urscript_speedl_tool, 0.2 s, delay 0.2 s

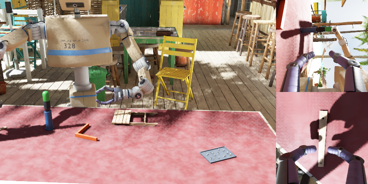R -808 806 1436, 0 100 0, 77 1 -64, 25, tips 0 -21 130, 0 21 130. L -232 673 1604, -98 0 -21, 0 -100 0, 36, tips 0 27 146, 0 -26 146. Base. Camera 828, 0 37 93, 100 0 0

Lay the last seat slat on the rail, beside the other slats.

speedl(in_tool([0.000, -0.002, 0.004, 0.00, 0.00, 0.00]), a=5) # right
rq_move(205) # right
set_thumb([0.000, 0.000, 0.000]) # right
set_index([0.000, 0.000, 0.000]) # right
speedl(in_tool([0.000, 0.000, 0.000, 0.00, 0.00, 0.00]), a=5) # left
rq_move(182) # left
set_thumb([0.000, 0.000, 0.000]) # left
set_index([0.000, 0.000, 0.000]) # left
set_base([0.000, 0.000, 0.00])
